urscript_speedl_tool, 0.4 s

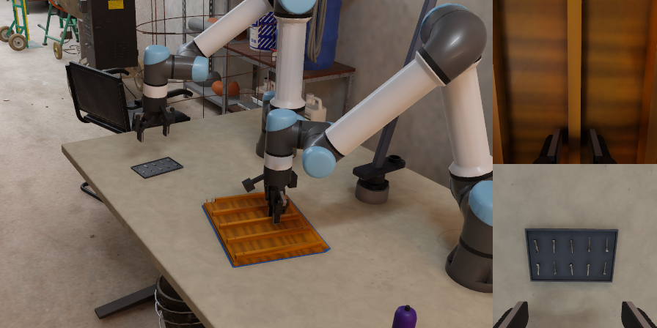R -279 668 1617, -9 99 11, -77 0 -63, 85. L 107 751 1281, 0 100 0, -32 0 95, 26. Camera 1547, 2 43 90, 100 -4 0

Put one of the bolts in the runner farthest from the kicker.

speedl(in_tool([0.000, 0.000, 0.000, 0.00, 0.00, 0.00]), a=5) # right
rq_move(0) # right
speedl(in_tool([0.000, 0.000, -0.053, 0.00, 0.00, 0.00]), a=5) # left
rq_move(122) # left
